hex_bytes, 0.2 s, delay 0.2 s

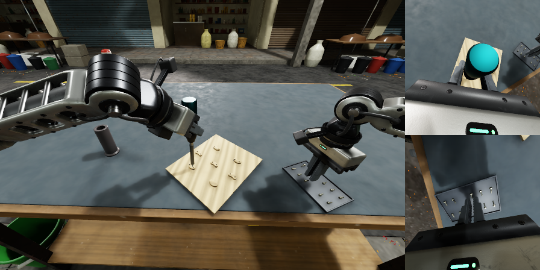R 305 345 272, 1 100 -1, -25 1 97, 7. L -26 220 317, 43 71 56, 79 0 -61, 35. Base. Camera 376, 0 61 80, 100 0 0

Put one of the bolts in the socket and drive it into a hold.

800800800800800800ECB800800800800800800FFF800800800
